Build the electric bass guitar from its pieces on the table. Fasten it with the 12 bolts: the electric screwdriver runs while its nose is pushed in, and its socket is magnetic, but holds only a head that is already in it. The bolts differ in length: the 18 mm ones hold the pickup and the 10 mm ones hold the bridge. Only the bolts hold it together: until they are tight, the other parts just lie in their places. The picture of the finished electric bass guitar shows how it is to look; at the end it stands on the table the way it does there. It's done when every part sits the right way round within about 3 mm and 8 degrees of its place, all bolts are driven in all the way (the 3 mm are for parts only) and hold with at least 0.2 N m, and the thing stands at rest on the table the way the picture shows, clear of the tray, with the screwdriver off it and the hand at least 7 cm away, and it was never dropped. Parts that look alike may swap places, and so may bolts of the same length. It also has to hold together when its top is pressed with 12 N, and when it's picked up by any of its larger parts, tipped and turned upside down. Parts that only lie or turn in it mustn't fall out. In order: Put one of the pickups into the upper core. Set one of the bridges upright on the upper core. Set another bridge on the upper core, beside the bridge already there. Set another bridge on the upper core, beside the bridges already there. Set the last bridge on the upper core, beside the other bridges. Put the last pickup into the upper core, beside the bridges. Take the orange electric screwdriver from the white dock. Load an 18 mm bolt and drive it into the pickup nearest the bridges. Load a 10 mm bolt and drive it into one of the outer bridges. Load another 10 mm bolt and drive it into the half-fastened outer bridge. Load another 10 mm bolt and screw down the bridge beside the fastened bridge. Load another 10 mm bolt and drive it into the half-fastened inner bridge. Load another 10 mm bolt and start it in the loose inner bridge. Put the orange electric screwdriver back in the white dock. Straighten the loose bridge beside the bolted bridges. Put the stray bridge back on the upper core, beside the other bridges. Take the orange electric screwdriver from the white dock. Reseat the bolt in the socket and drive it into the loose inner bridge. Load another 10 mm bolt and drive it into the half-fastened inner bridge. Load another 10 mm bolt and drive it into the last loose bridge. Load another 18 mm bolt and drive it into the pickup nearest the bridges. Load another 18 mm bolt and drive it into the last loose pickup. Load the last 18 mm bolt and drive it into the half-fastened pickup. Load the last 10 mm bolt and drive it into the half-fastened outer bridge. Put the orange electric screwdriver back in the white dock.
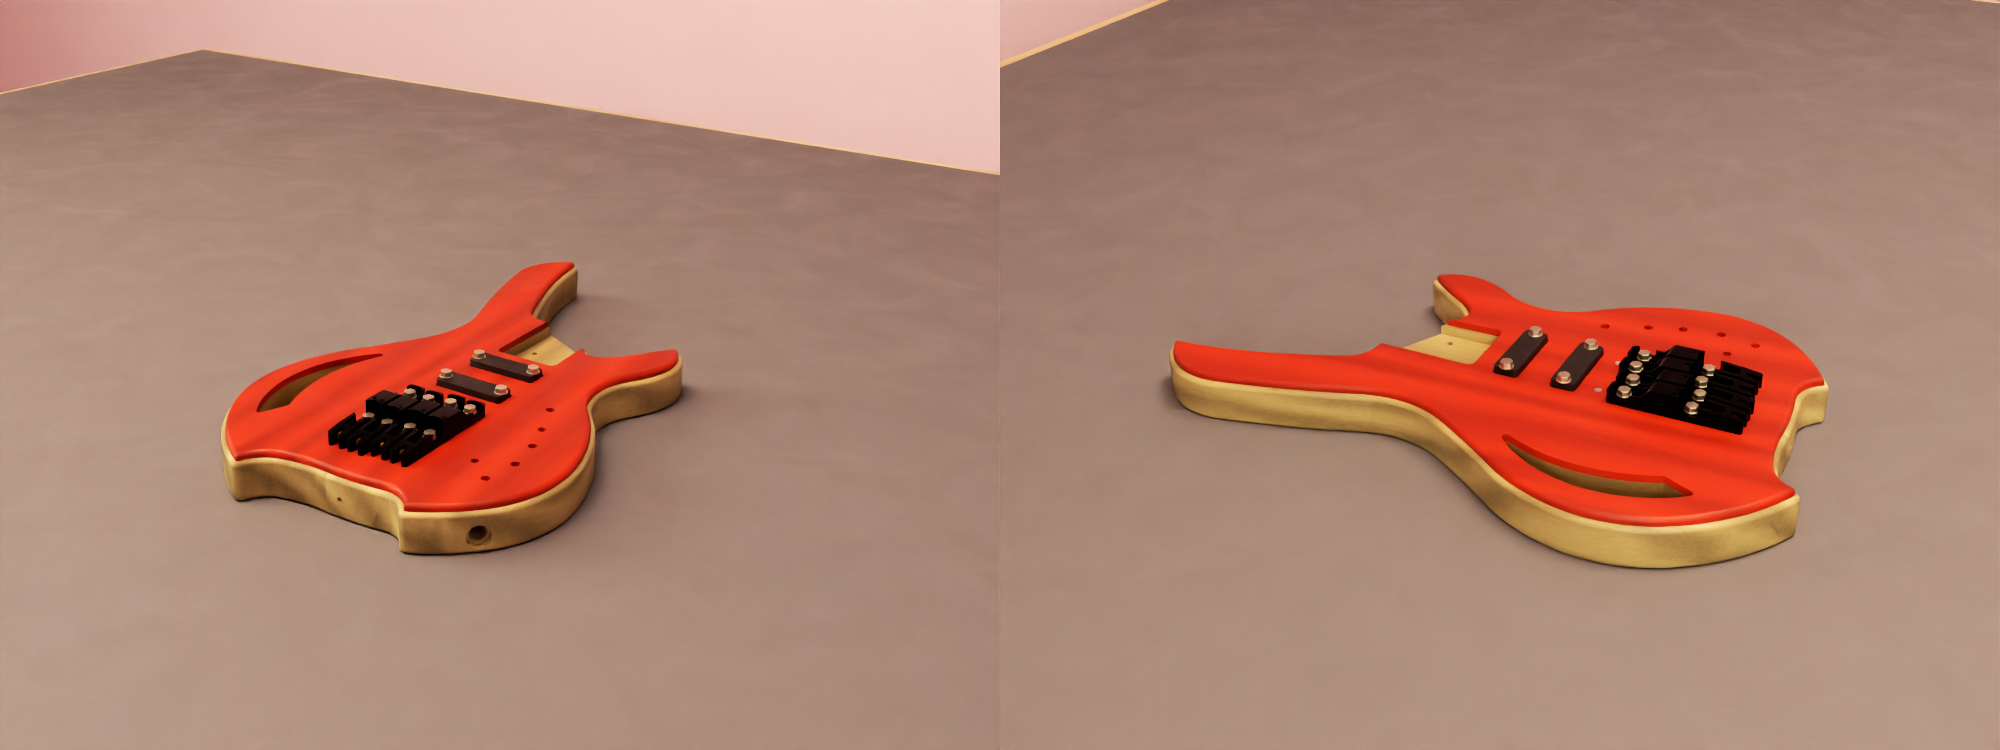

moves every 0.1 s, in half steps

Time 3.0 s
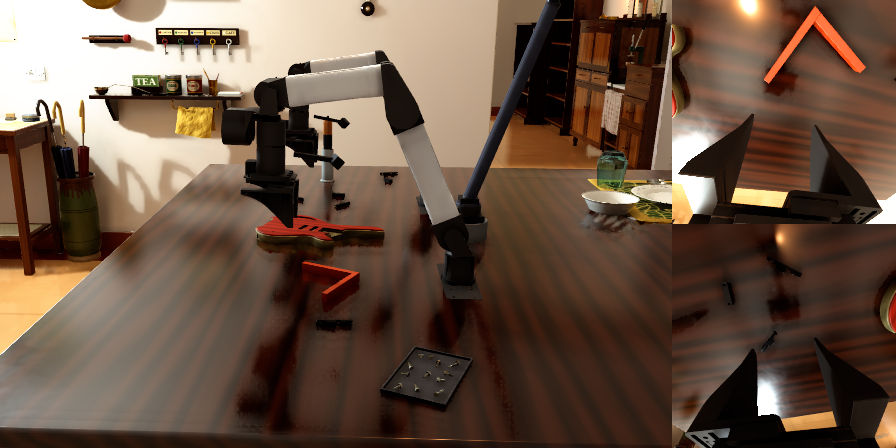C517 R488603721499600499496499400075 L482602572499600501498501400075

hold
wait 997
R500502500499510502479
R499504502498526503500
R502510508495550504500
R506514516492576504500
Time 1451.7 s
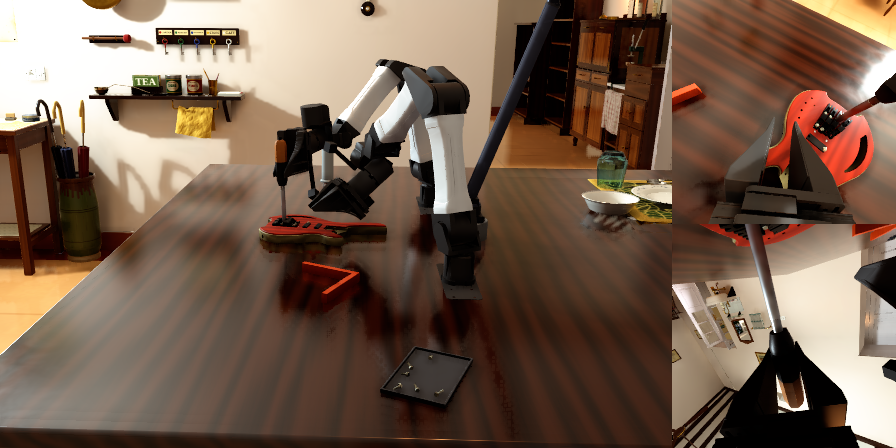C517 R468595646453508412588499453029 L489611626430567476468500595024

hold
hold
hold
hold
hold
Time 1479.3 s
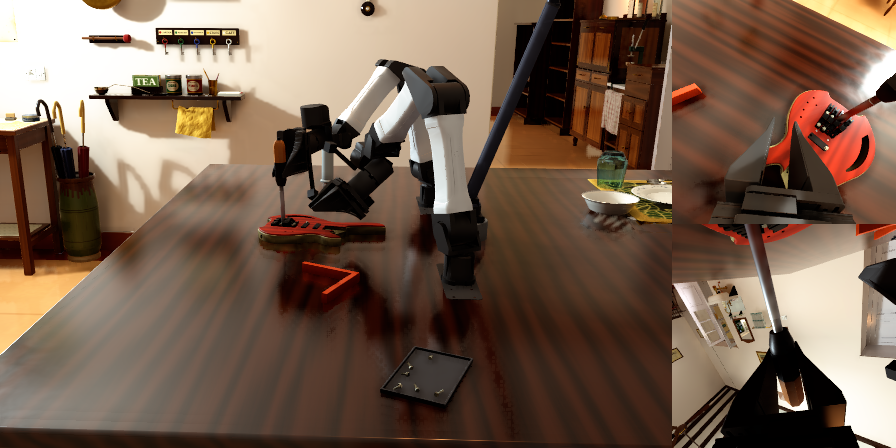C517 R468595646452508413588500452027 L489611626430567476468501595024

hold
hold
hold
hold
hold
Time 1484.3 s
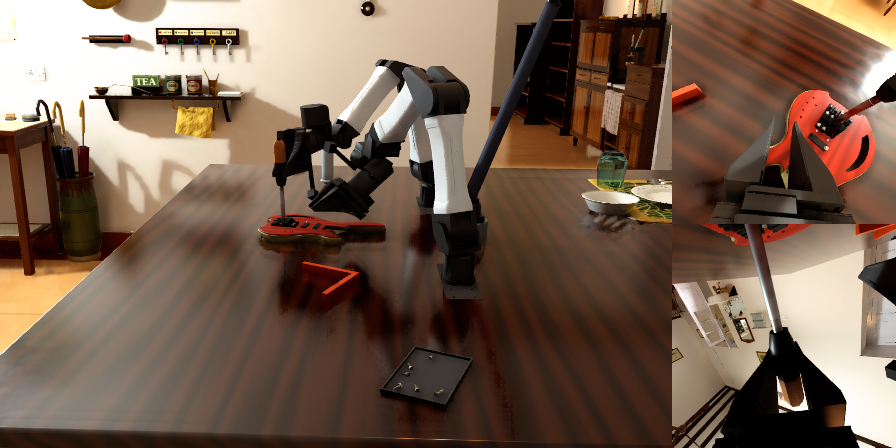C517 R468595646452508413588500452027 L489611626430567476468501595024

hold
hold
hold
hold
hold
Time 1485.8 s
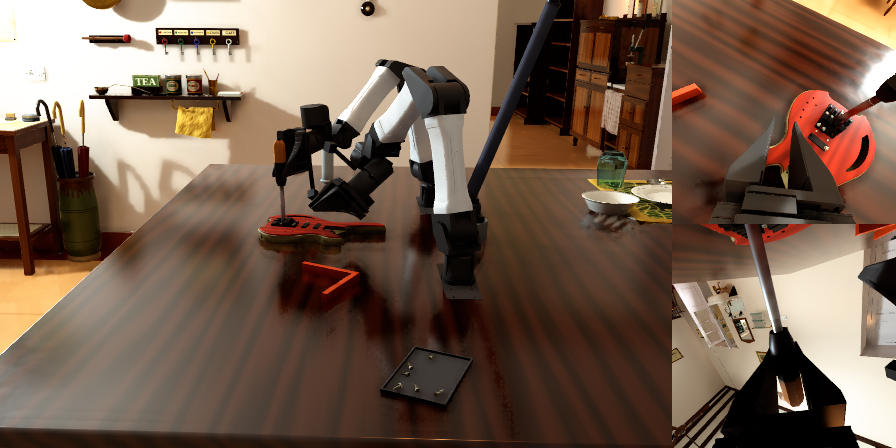C517 R468595646452508413588500452027 L489611626430567476468501595024

hold
hold
hold
hold
hold
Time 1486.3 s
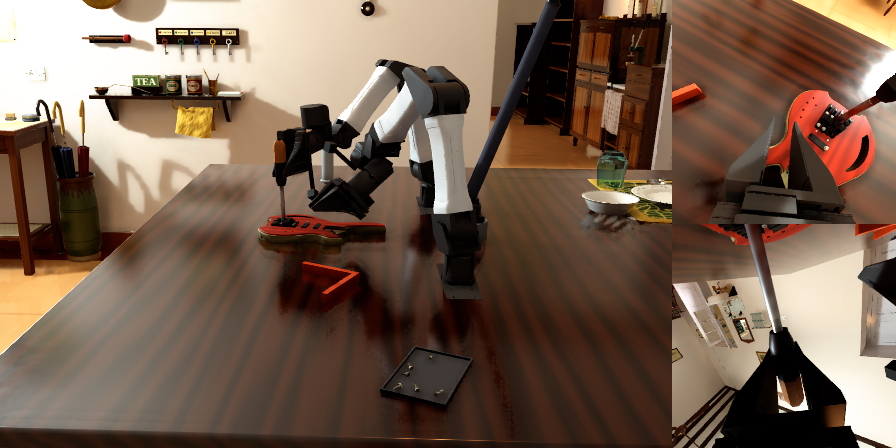C517 R468595646452508413588500452027 L489611626430567476468501595024

hold
L503506502501500496540
L507516507501500488540
L510524514503500482539
L513530524507502473500
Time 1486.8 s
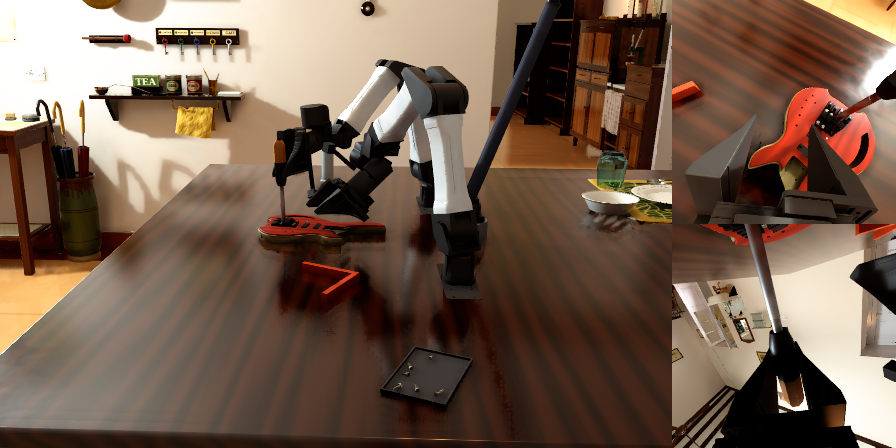C517 R468595646452508413588500452027 L489612627431569477469501595068

L514532532508502467500
L516534540511502464500
L516536547510502461500
L515534549508504460500
L511532547509504462500
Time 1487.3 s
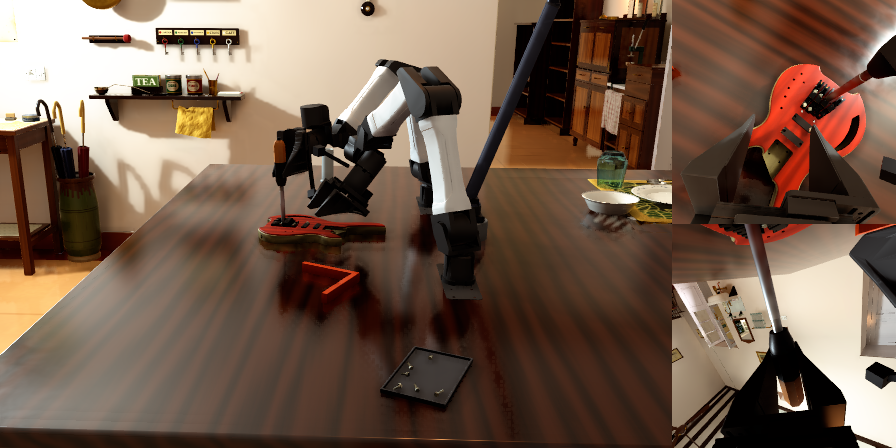C517 R468595646452508413588500452027 L490616636445582483471500596072

L509530543508504467500
L507528536507504473500
L505526528
L504526519504504488500
L505528511
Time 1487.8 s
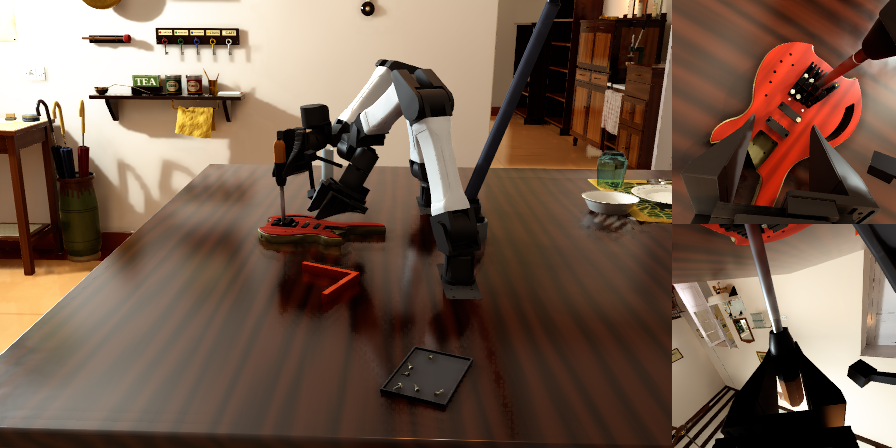C517 R468595646452508413588500452027 L490620642455588487472499596072

L504526505
L502524504
L502516504
hold
hold
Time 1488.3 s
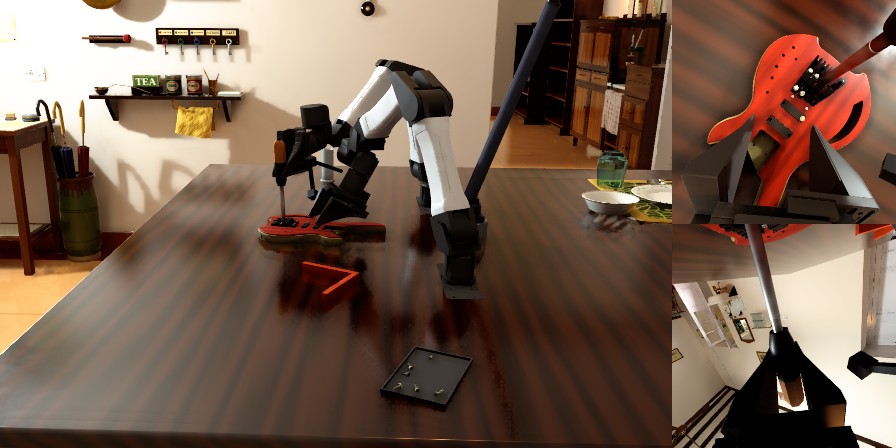C517 R468595646452508413588500452027 L490623642456589487472500596072

hold
hold
hold
hold
hold
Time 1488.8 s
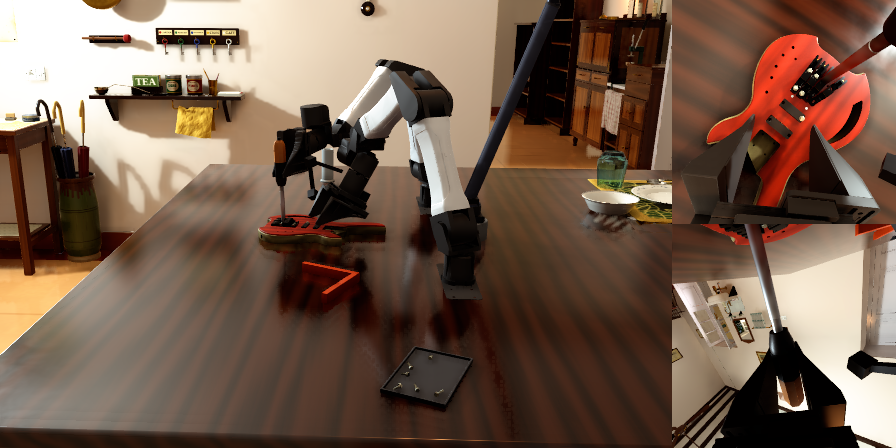C517 R468595646452508413588500452027 L490623642456589488472499596072

hold
hold
hold
hold
hold
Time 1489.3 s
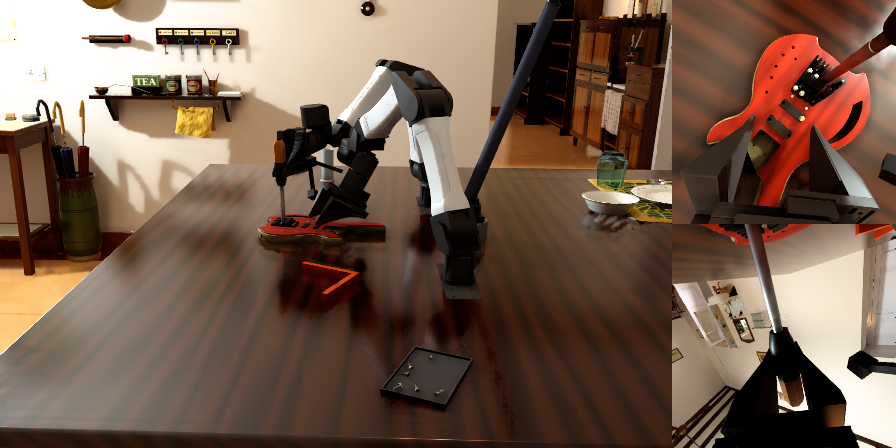C517 R468595646452508413588500452027 L490623642456589488472499596072

hold
hold
hold
hold
hold
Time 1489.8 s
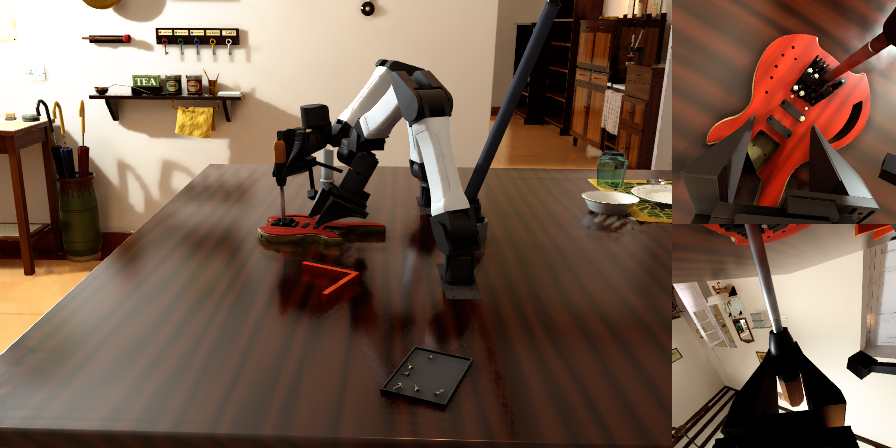C517 R468595646452508413588500452027 L490623642456589488472499596072

hold
hold
hold
hold
hold
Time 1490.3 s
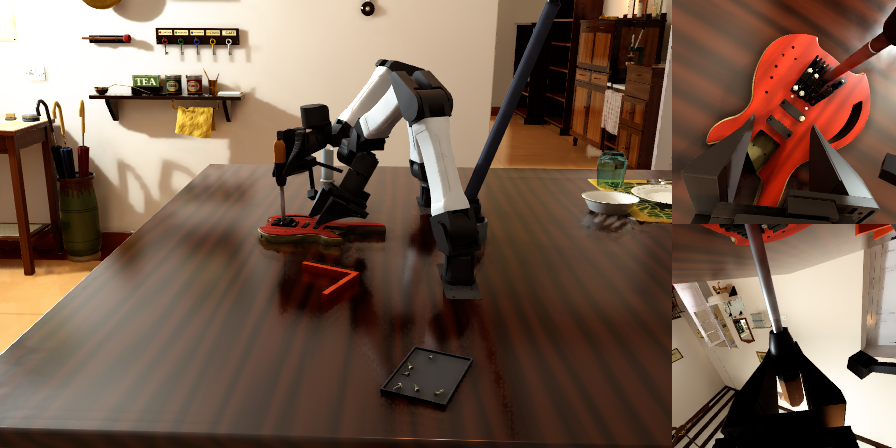C517 R468595646452508413588500452027 L490623642456589488472499596072

hold
hold
hold
hold
hold
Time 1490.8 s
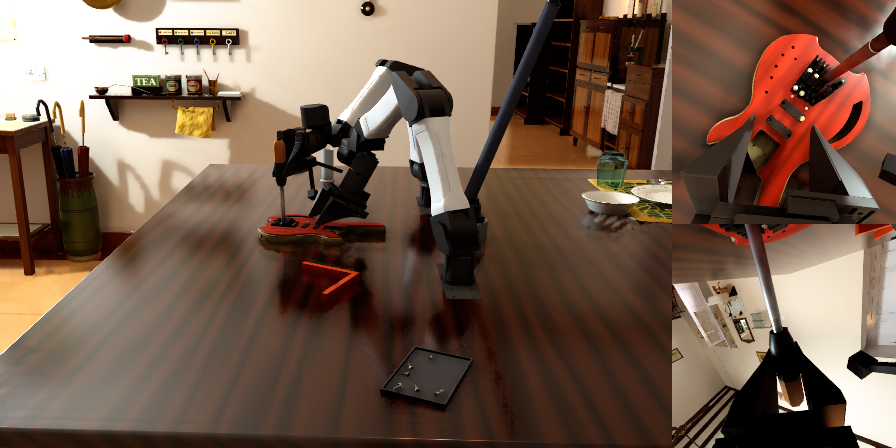C517 R468595646452508413588500452027 L490623642456589488472499596072

hold
hold
hold
hold
hold
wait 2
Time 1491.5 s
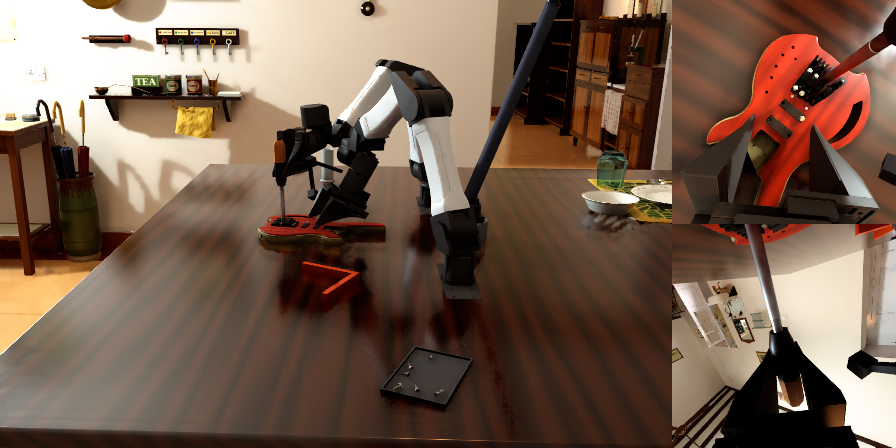C517 R468595646452508413588500452027 L490623642456589488472499596072

hold
hold
hold
hold
hold
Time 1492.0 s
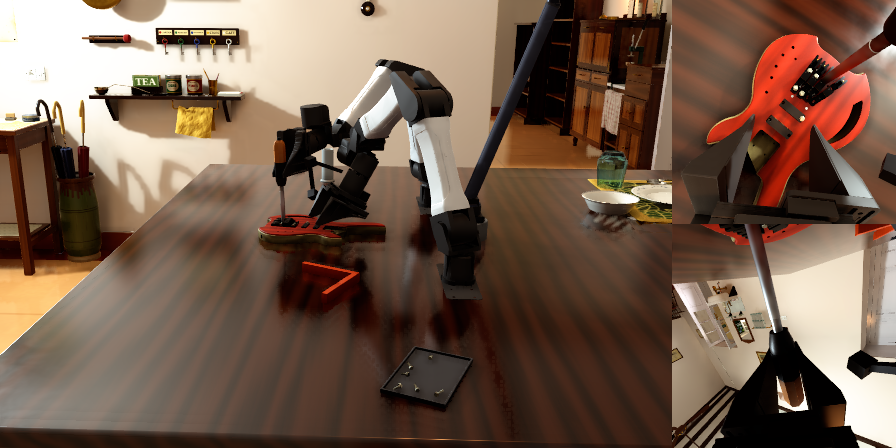C517 R468595646452508413588500452027 L490623642456589488472499596072

hold
hold
hold
hold
hold
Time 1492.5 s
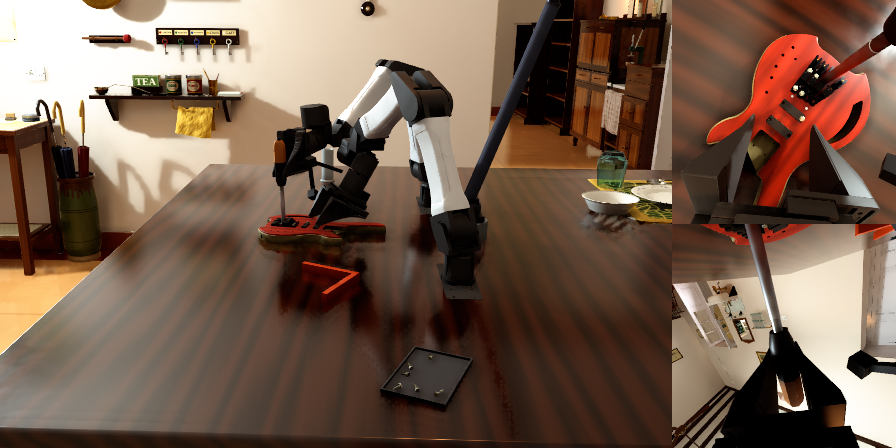C517 R468595646452508413588500452027 L490623642456589488472499596072

hold
hold
hold
hold
hold
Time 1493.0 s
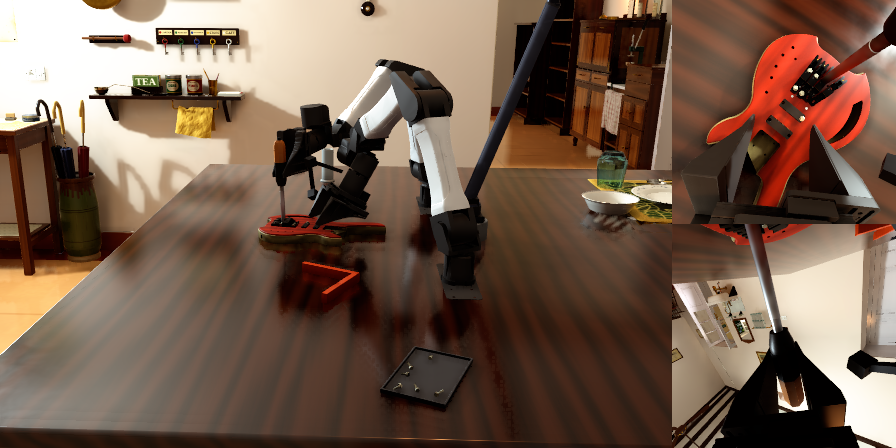C517 R468595646452508413588500452027 L490623642456589488472499596072

hold
L499504504
L498506506
L496508509
L496512509
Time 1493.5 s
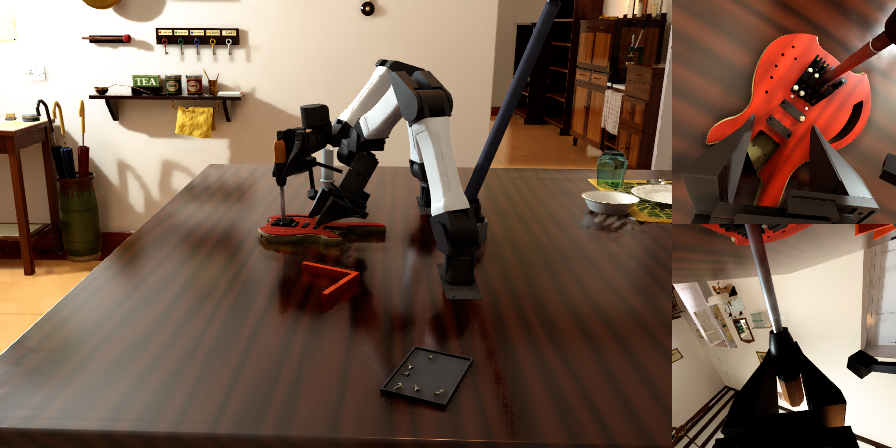C517 R468595646452508413588500452027 L490623642456589488472500596072

L497516508
L497518505
L497518505
L498518506
L501516506501502498500
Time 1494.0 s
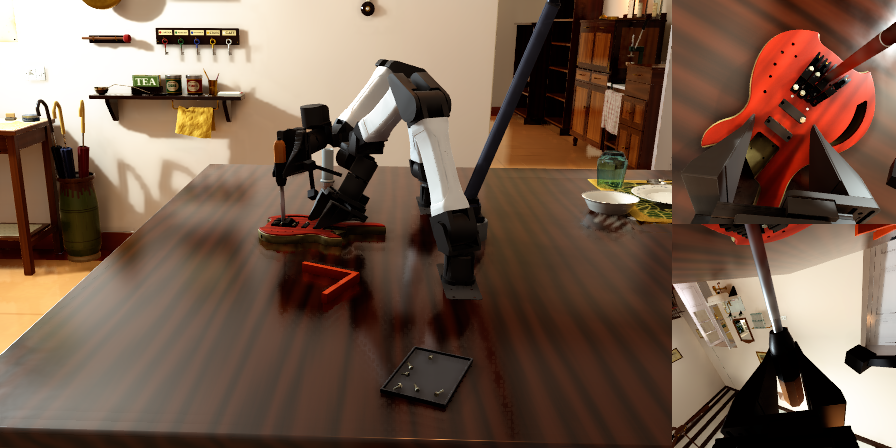C517 R468595646452508413588500452027 L490625642456589487472500596072

L505518503501502496500
L508520503500502493500
L512524501500502490500
L514528500501502488500
L518534498500502486500
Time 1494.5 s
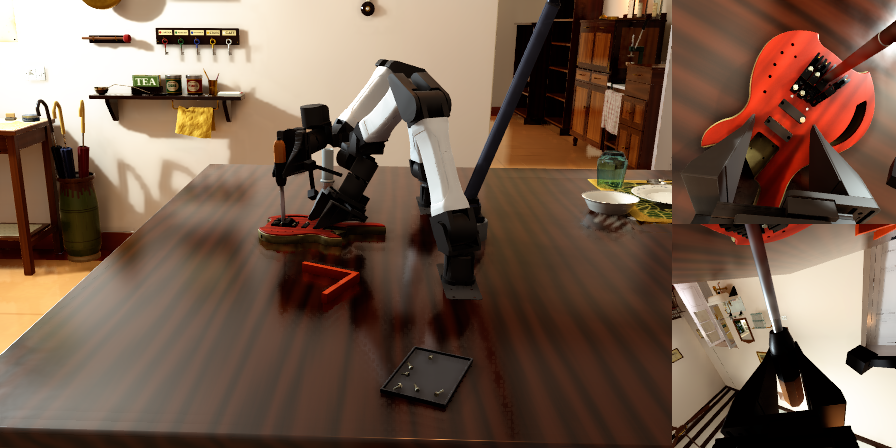C517 R468595646452508413588500452027 L490626642456589487472500596072

L521538498500502483500
L524540497499502480500
L527542497498502479500
L528544495499502477500
hold
